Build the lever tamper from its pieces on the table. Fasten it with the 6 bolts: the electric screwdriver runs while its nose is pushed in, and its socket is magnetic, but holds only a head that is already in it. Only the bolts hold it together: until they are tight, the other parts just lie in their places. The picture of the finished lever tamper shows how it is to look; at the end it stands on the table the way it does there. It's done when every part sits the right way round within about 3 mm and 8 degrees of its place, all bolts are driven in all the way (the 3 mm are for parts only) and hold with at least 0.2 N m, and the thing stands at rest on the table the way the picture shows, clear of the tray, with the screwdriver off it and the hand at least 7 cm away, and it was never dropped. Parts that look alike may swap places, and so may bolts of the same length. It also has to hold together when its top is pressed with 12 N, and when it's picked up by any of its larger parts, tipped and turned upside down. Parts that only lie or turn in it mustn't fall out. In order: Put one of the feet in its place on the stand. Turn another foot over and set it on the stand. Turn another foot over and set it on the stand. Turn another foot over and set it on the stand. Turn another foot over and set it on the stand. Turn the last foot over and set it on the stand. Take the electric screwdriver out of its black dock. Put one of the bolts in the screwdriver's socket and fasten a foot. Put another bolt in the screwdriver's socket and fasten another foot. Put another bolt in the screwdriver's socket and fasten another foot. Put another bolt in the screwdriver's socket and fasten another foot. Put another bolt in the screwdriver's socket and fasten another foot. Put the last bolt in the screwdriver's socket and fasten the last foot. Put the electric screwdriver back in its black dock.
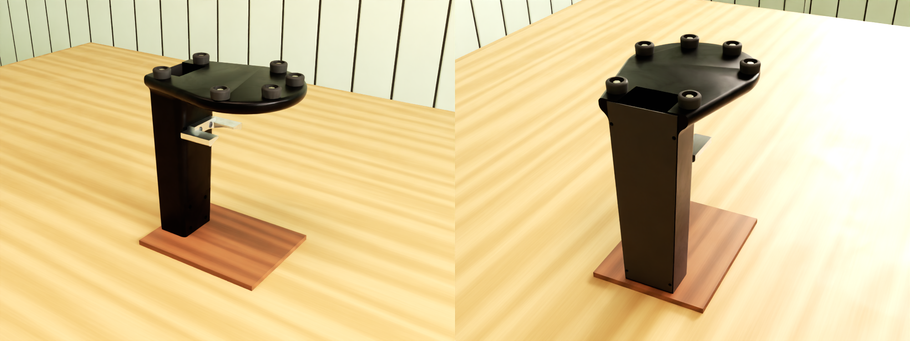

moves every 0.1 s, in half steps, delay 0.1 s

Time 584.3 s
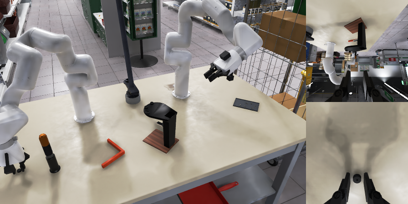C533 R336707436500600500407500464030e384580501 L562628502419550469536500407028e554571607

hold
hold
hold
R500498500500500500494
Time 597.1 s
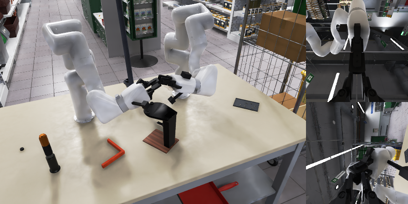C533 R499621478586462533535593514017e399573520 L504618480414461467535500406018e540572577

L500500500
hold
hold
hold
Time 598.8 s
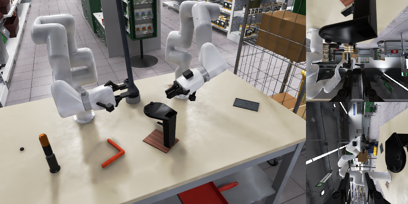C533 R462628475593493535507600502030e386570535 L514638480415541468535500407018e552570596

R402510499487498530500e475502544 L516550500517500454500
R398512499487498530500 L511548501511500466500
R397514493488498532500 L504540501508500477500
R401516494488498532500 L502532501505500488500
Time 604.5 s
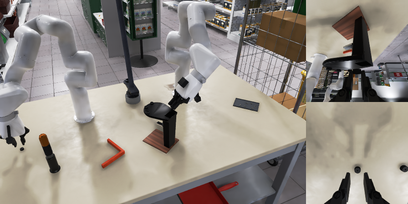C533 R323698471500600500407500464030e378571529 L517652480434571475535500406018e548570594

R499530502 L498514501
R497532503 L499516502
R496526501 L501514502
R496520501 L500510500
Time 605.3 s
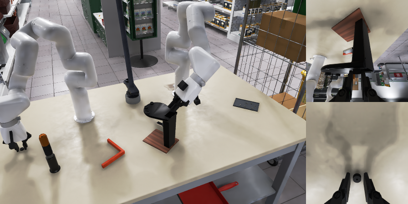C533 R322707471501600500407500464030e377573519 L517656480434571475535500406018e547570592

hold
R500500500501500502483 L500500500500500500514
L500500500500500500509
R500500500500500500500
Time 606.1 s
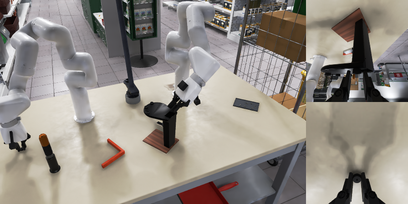C533 R322707471500600500407500464018e377573519 L517657480434571475535500406027e547570592

R500500500500500500494
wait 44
R500498500 L500498500
R502494499 L500494500
R502486499 L500488500
R505476503 L501480502
R511466503501500496500 L501470502499500504500
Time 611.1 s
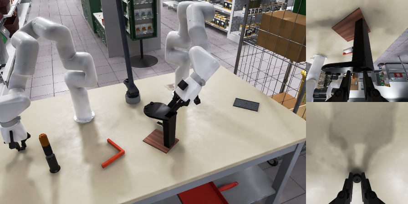C533 R323706471500600500407500464018e377572521 L517655480434571475535500406027e548570592

R529456507504500491500 L502460499495500512500
R546448508507500486500 L501452502492500523500
R564448514509500479500 L497448503487500535500
R581450515511500472500 L491446505483500544500
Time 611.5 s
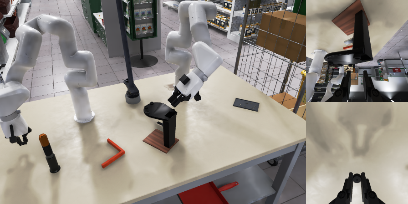C533 R330695473507600503407508464018e379570537 L517646481426561472536500407027e551570597

R591452515511500470500 L489440507480500555500
R593454514513500470500 L488434508477500562500
R591452515513498470500 L489434507477500562500
R585452516511500470500 L489436505477502560500
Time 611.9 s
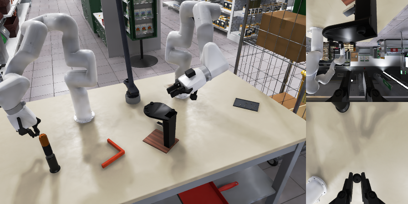C533 R347686476525596509410526466018e380570547 L515634482410527465536500407027e553570597

R590448517511500470500 L493436504479500560500
R593446516513500470500 L492440502480500555500
R593442514512498468500 L492454500481500546500
R592440517512498468500 L483470498485502537500
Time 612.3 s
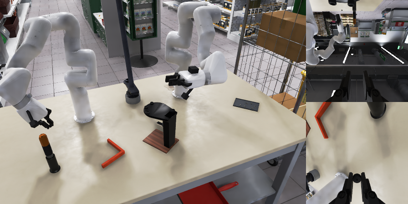C533 R366675480543589517417547468018e381572555 L513620483408483465536500407027e549570590

R592444519513500470500 L482484496490500525500
R592446519512500468500 L482496496494500516500
R592448517512500468500 L487502497498500509500
R593446516512500468500 L489504499
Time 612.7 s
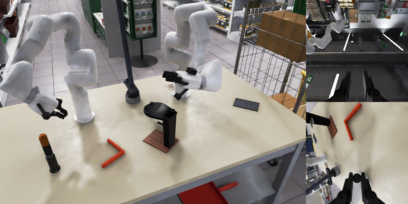C533 R385663484561575524430566473018e380573561 L510615482413462467536500407027e543571581

R593444516512500468500 L496502499
R594444518512500468500 L498502499
R598442519512500468500
R596444518512500468500
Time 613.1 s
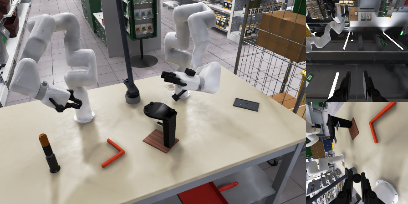C533 R405651488576558530446581479018e379575565 L509616482414461467536500407027e542572580

R591442515510500468500
R587444514511502470500
R589446515512502468500
R591448515512502468500
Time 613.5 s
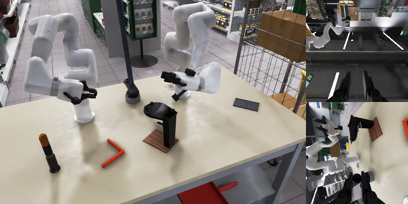C533 R428638492587535534467594487018e376577568 L509616482414461467536500407027e542572580

R588452511513502470500
R589458507511502470500
R592468494510502468500
R594478481513502470500
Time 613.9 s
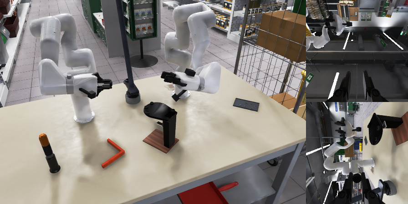C533 R447628494592512537489599495018e374576564 L509616482414461467536500407027e542572580

R591486469513502472500
R593492462511502472500
R590496457511504470500
R589498455511502470500
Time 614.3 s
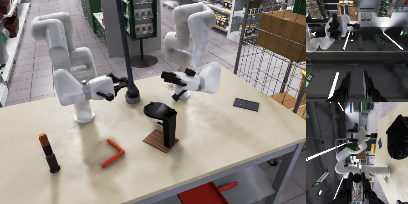C533 R464625488593493537507600502018e378571549 L509616482414461467536500407027e542572580

R584498452511502472500
R583496455512502474500
R582496467511502478500
R575494480508504483500
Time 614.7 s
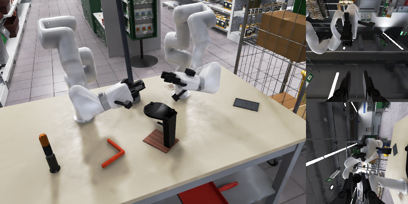C533 R483624479589471536527596510018e392571527 L509616482414461467536500407027e542572580

R561490494503502489500
R546490502503502495500
R530492504
R516494506
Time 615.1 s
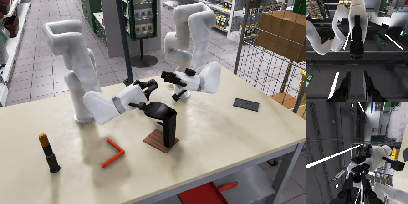C533 R497621477586462534535593514018e400573520 L509616482414461467536500407027e542572580

R507496502
hold
hold
hold
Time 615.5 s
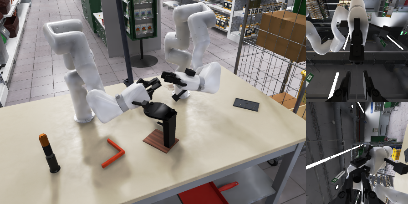C533 R499621478586463534535593514018e399573521 L509616482414461467536500407027e542572580

hold
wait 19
L496502499
L491502496
L486504493e482504488
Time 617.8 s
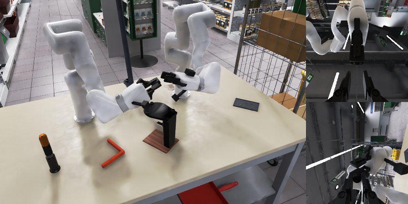C533 R499621478587463533535593514018e399573521 L508616481414461467536500407027e541572580

L485504492
L485506492
L488506493
L489504497
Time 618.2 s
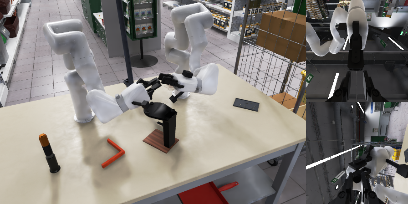C533 R499621478586463533535593514018e399573521 L505617480414461467536500407027e538572578

hold
hold
L498502501500500500486
hold
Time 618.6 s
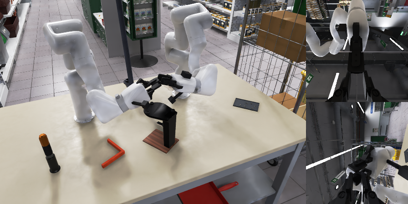C533 R499621478587463533535593514018e399573521 L504617479414461467536500407027e538573577

L500500500
hold
hold
hold
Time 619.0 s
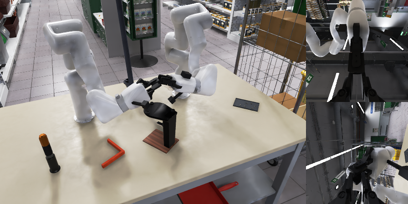C533 R499621478587463533535593514018e399573521 L504618479414461467536500407018e538573577

L500500500498500501494
hold
L500500500500500500500
hold
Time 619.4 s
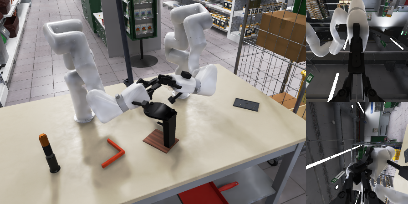C533 R499621478587463533535593513018e399573521 L504618479414461467536500407018e537573577

hold
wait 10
R500500500500500500514
R500500500500500500510
hold
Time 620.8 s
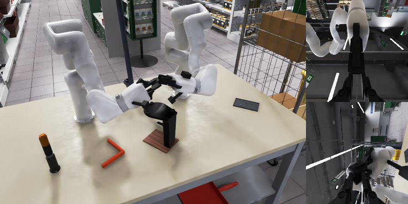C533 R499621478586463533535593514021e399573521 L504618479414461467536500407018e538573577

hold
L500500500
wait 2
R496502499 L502500501
R491502498 L503502503501500498500
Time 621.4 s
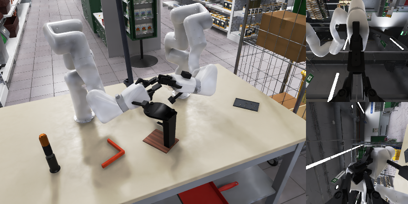C533 R499621478587463533535593514028e399573521 L504618479414461467536500407018e538573577

R482506495 L504508507504500491500
R475510492498500501500 L502516514507500479500
R460516490497500505500 L501528520514500467500
R444518490496500509505 L502540524519500455500
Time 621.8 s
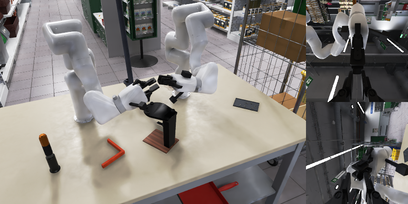C533 R495622477587463533535593513028e399573521 L505619481412468466536500407018e541571581

R426518487493500514500 L496550530520500445500
R421516492493498519500 L492556533522500436500
R413516492492500523500 L494554533524500435500
R405518495490500525500 L498552530523500438500
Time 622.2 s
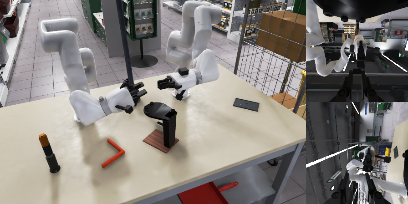C533 R478626475590475535523597509033e391571527 L503631489407514466535500406018e559572605

R397520493489498528497 L497554528523500438500
R397520495491498527500 L495556528523500440500
R398520490490498525500 L494552524519498449500
R404522491490498525500 L496550518514498461500
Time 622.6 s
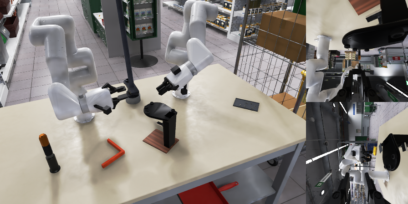C533 R459630473593493535506600503030e385570533 L503641494421553470535500406018e558573611

R408522490488498526500 L501542510508500475500
R403524487489498528500 L502536508505502486500
R399526488489498528500 L502526506505500495500
R397530488489498528500 L501516502
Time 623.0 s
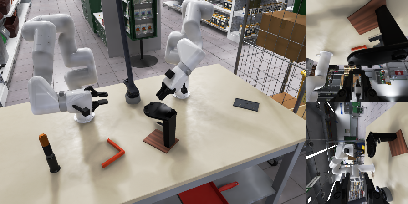C533 R438635471593513535487599495030e382570538 L503651497433570474535499407018e555572611

R404532491491498527500 L498506501500500500500
R409534492490498525500
R408538490490498525500
R403542487491498527500
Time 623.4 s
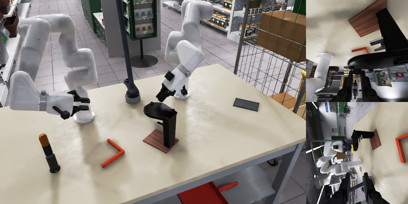C533 R417642469588533533469594488030e381570538 L503653497434571475536500407018e554572610

R403542487489498528500
R399546488489498528500
R401542487491500527500
R404540489491500527500
